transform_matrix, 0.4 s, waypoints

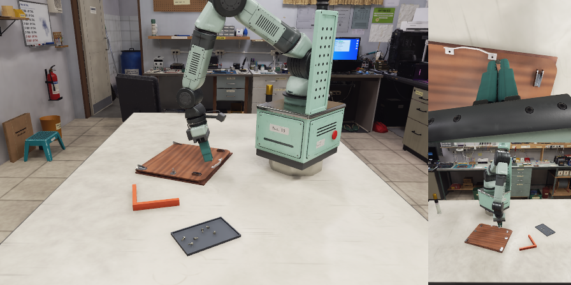R 183 277 59, -23 -16 -96, -67 74 4, 6. Camera -596 1012 487, 67 -66 -33, -70 -72 1
matrix: -0.706 -0.669 -0.233 0.183 -0.652 0.742 -0.155 0.277 0.277 0.042 -0.960 0.059; gripper: 0.006

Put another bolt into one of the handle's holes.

matrix: -0.725 -0.642 -0.250 0.190 -0.609 0.767 -0.205 0.270 0.323 0.003 -0.946 0.057; gripper: 0.005
